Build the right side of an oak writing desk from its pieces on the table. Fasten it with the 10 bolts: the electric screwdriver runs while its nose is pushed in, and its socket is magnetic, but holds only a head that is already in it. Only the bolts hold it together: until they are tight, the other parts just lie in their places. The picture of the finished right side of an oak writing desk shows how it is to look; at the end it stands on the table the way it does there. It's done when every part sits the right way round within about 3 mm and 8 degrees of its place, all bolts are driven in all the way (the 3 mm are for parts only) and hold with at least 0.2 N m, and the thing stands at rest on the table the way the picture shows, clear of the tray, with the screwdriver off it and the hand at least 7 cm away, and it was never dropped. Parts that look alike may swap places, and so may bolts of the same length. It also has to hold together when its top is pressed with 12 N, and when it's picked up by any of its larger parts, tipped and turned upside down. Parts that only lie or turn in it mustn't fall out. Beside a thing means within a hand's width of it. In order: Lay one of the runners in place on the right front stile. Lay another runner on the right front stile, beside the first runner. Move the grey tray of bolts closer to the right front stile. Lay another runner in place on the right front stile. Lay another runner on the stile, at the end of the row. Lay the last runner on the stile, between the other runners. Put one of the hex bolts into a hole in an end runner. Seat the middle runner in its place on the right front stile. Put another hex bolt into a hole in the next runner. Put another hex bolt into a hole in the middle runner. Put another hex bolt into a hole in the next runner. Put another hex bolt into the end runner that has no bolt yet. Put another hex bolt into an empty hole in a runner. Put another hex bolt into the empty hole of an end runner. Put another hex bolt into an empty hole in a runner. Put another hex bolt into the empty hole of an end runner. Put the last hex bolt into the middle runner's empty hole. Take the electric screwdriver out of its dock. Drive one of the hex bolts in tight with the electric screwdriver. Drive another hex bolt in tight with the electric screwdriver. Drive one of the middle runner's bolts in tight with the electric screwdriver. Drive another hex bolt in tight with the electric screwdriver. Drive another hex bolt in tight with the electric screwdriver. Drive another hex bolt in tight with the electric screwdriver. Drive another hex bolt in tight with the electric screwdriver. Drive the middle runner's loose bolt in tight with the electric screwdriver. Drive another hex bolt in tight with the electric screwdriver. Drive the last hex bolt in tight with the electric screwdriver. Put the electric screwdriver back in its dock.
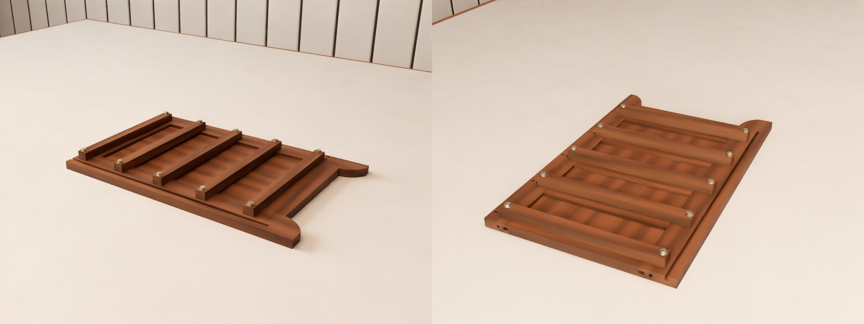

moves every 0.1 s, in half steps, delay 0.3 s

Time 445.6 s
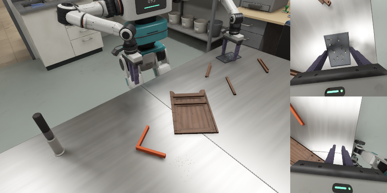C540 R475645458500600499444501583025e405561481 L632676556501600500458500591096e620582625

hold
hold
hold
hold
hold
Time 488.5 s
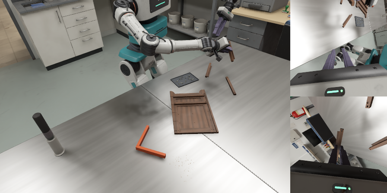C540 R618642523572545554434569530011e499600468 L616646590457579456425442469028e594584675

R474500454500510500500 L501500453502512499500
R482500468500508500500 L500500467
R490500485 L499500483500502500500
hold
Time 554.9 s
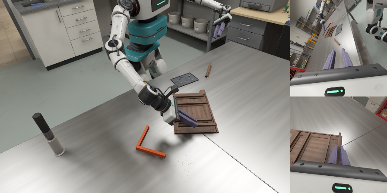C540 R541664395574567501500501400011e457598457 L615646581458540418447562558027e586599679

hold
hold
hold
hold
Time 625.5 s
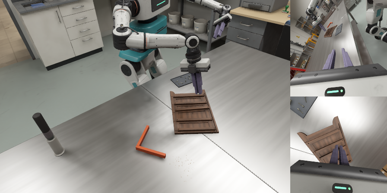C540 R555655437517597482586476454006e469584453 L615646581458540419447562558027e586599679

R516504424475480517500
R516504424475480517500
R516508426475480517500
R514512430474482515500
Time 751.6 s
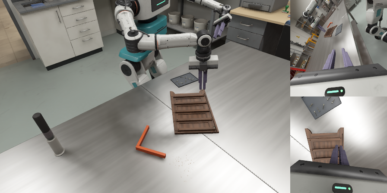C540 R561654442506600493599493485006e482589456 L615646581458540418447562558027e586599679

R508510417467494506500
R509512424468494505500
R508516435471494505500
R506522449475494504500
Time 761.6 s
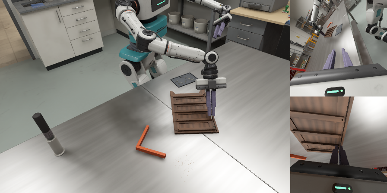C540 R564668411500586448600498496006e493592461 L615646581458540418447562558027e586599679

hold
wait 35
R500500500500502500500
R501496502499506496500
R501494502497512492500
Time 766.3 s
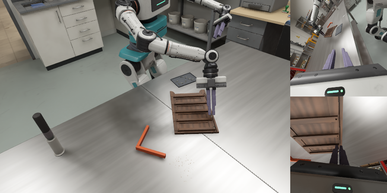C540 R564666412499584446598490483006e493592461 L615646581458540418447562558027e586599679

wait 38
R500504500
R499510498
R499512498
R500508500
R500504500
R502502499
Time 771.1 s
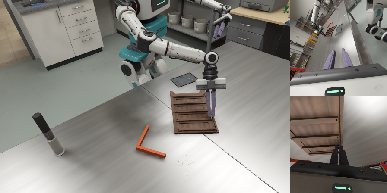C540 R564668411499584446598490483006e494593461 L615646581458540418447562558027e586599679

R497500500
R498500497
R500502497
hold
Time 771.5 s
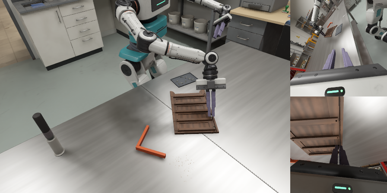C540 R564668411499584446598490483006e494593461 L615646581458540418447562558027e586599679

hold
R500502500
hold
R501502502
hold
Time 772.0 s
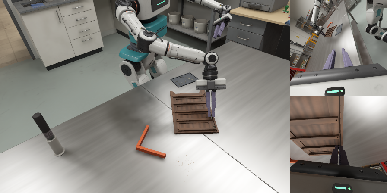C540 R564669411499584446598490483006e494593461 L615646581458540418447562558027e586599679

hold
hold
hold
hold
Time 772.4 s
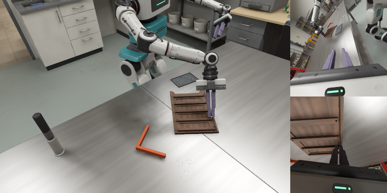C540 R564669411499584446598490483006e494593462 L615646581458540418447562558027e586599679

hold
hold
hold
hold
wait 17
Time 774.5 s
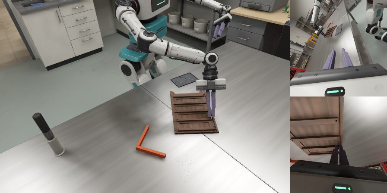C540 R564669411499584446598490483006e494593462 L615646581458540418447562558027e586599679

hold
hold
hold
hold
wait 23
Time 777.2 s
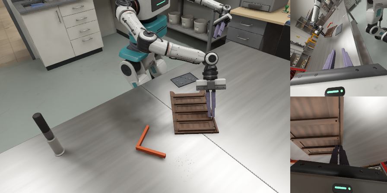C540 R564669411499584446598490483006e494593462 L615646581458540418447562558027e586599679

hold
hold
hold
hold
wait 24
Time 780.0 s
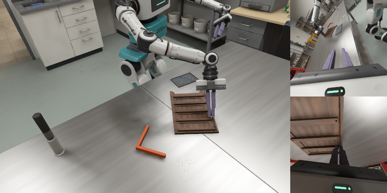C540 R564669411499584446598490483006e494593462 L615646581458540418447562558027e586599679

hold
hold
hold
hold
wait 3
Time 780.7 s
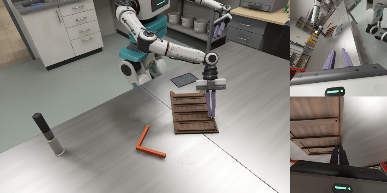C540 R564669411499584446598490483006e494593462 L615646581458540418447562558027e586599679

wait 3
R500504500
R500506500500500500514
R500504500500500500508
hold
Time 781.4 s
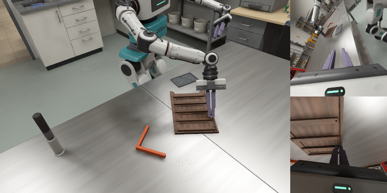C540 R564669411499584446598490483006e494593462 L615646581458540418447562558027e586599679

hold
R500500500
hold
R498496501
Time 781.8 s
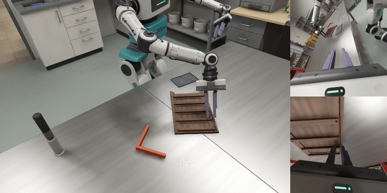C540 R564670411499584446598490483020e494594462 L615646581458540418447562558027e586599679

R501474507503502498500
R501450514508504494500
R497448538515508490500
R494462563524514486500
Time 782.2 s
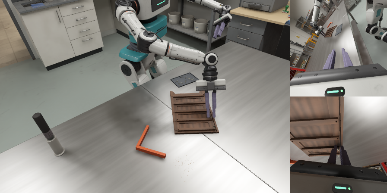C540 R564669412499584446598490483014e493593461 L615646581458540418447562558027e586599679

R491476576528516483500
R489484580529516482500
R490490581530516484500
R493492582530516484500
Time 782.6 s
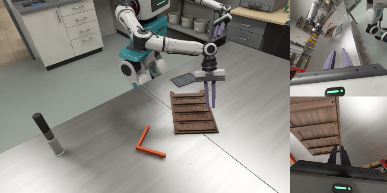C540 R564660420503590456596485476014e488589458 L615646581458540418447562558027e586599679

R493494582530516484500
R492496580531516481500
R492500580531516481500
R492500580530516484500
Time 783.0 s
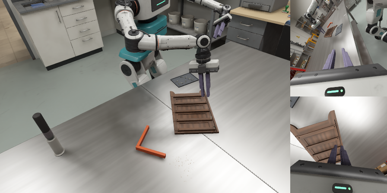C540 R562656439513597478589479459014e477589455 L615646581458540418447562558027e586599679

R490498581530516484500
R490496581529516482500e453502499
R492498580529516482500
R492500577529514482500
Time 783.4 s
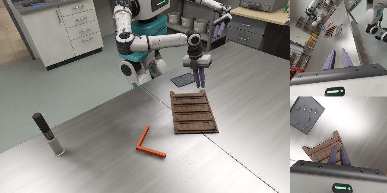C540 R560655457525597497579478443014e467591455 L615646581458540418447562558027e586599679

R492502577529514482500
R494504579529516482500
R494508579529516482500
R493514575529514482500
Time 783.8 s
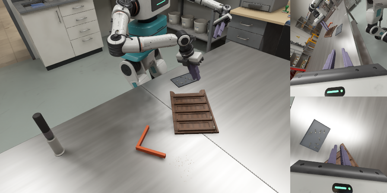C540 R557655474539591513569481430014e457592455 L615646581458540418447562558027e586598679

R491522566528512483500
R492530555526512485500
R493536539523510487500
R495540522517510489500
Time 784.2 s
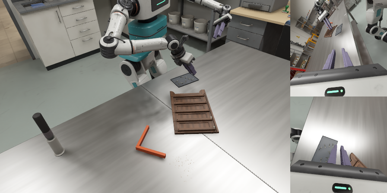C540 R556658491553581527558489419014e448595457 L615646581458540418447562558027e586598679

R496538508511506491500
R498532501506502495500
R500526500
R500518503
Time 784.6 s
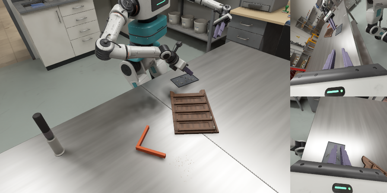C540 R554666498562571534550497413014e443598459 L615646581458540418447562558027e586598679

R500508500
R500502497500502500500
hold
R500500500
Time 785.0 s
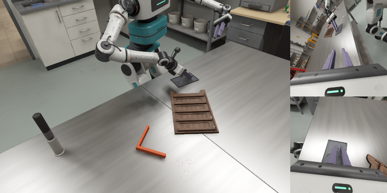C540 R554671499563569535550498413014e444600460 L615646581458540418447562558027e586598679

hold
hold
hold
hold
hold
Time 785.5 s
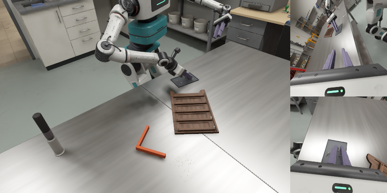C540 R554671498564569534549498413014e444600460 L615646581458540418447562558027e586598679

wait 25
R500500500500500500496
hold
R500502503
R498502504
R497502505
R497504502
R498506501
R500506500
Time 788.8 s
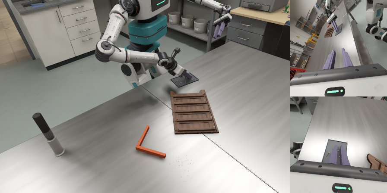C540 R554671499564569534549498413010e443600460 L615646581458540418447562558027e586598679

R500506500
hold
hold
R500500500500500500490
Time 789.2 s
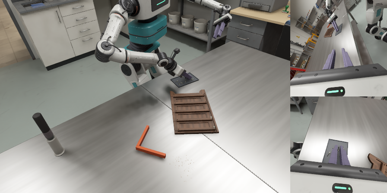C540 R554672499564569534549498413010e444600460 L615646581458540418447562558027e586598679

hold
hold
hold
hold
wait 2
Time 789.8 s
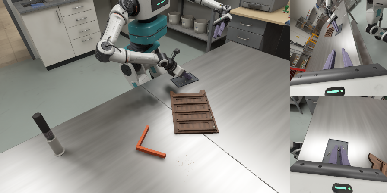C540 R554672499564569534549498413006e444600460 L615646581458540418447562558027e586598679

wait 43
R500484500498498501500
R500464497497496505500
R503450485489494511500
R508448471479490519500e530474484
R508458455476488524500
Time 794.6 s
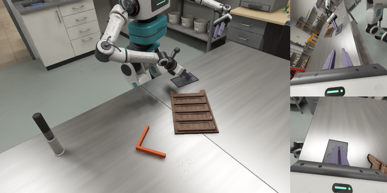C540 R554669499562570534550498414006e444599459 L615646581458540418447562558027e586598679

R508470443476488524500
R509478437475488523500
R510482439475486523500
R510486439476488524500
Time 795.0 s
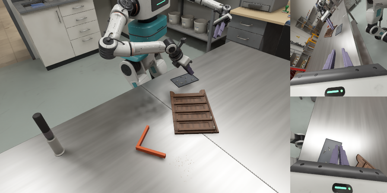C540 R555659490547584526558492419006e452594456 L615646581458540418447562558027e586598679

R509490437476488524500
R509494434475488523500
R509496434475488523500
R509498437475488523500
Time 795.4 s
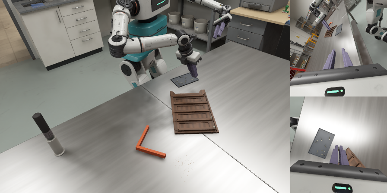C540 R558656478532594515566489426006e461593455 L615646581458540419447562558027e586598679

R509498437475488523500
R510498436472488522500
R509500437472488522500
R509500437475488523500
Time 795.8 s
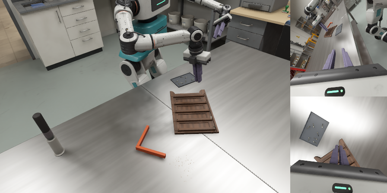C540 R560655464514599499575489435006e475591455 L615646581458540419447562558027e586598679

R509500434475488523500
R509502434475486523500
R509506437475486523500
R510510439473488521500
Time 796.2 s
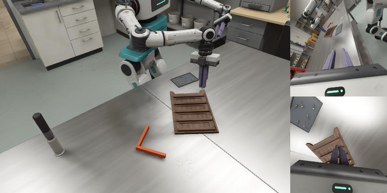C540 R562655449497598480583491445006e488588458 L615646581458540419447562558027e586598679

R510512439473488521500
R510518441475488520500
R509524450479488519500
R504530466484490515500
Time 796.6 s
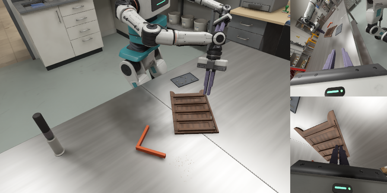C540 R564657434481589459589498455006e503587465 L615646581458540419447562558027e586598679

R502534483489494509500
R501532494494496502500
R502524499
R500514500
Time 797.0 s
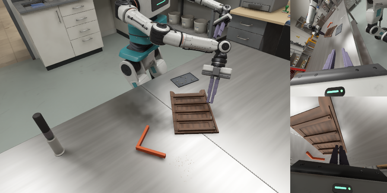C540 R565663426474581446592503461006e511590471 L615646581458540419447562558027e586598679

R500506500500500500500
hold
hold
hold
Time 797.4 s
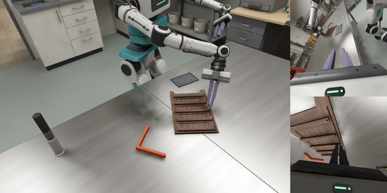C540 R565666426475580445592503462006e511592472 L615646581458540418447562558027e586598679

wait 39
R500502500
R500508500
hold
hold
R500502500
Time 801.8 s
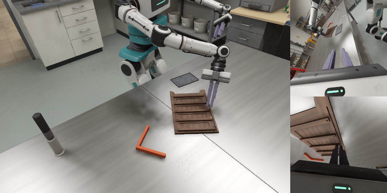C540 R566667426475580446592503462006e511593472 L615646581458540418447562558027e586598679

hold
R502502499
R501502502
R500504503
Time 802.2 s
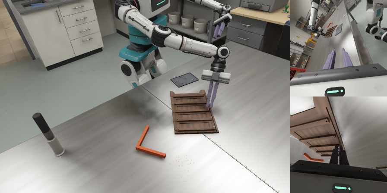C540 R565667426475580445592503462006e511593472 L615646581458540418447562558027e586598679

hold
R497504500
R496504498
R498506497
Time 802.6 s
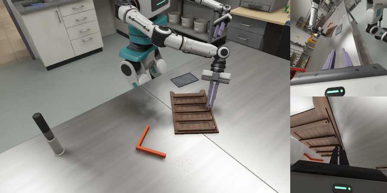C540 R566668426475580445592503462006e511593472 L615646581458540418447562558027e586598679

hold
R503500500
R501500502
R501502502
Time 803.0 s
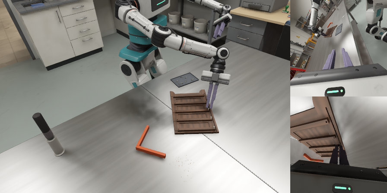C540 R565669426475580446592503462006e511593472 L615646581458540418447562558027e586598679

hold
hold
hold
hold
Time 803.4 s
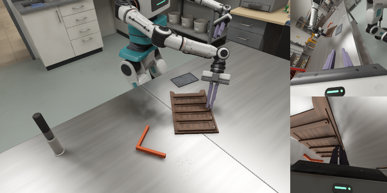C540 R566669426475580445592503462006e512593473 L615646581458540418447562558027e586598679

Re503488498
hold
R500500500
hold
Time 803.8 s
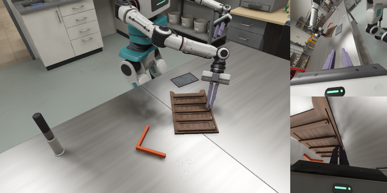C540 R566669426475580445592503462006e512592472 L615646581458540419447562558027e586599679

hold
hold
hold
hold
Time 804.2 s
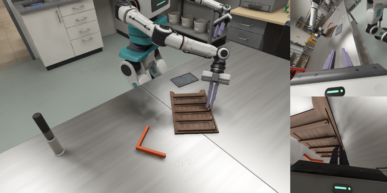C540 R566669426475580445592503462006e512592472 L615646581458540418447562558027e586599679

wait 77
R500506500
R500508500500500500515
R500504500500500500508
hold
